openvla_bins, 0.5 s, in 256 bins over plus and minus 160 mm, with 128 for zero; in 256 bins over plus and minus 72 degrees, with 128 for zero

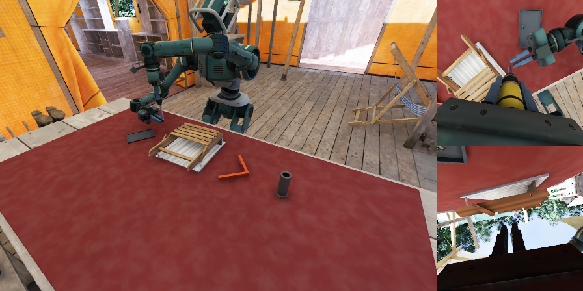R -315 -135 1064, 81 46 -37, 57 -45 68, 10. L -300 -247 971, 1 82 58, -19 -56 80, 34. Base. Camera 598, -2 -82 -57

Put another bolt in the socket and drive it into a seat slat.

112 134 137 101 92 165 23 185 147 103 128 128 128 0 128 128 128
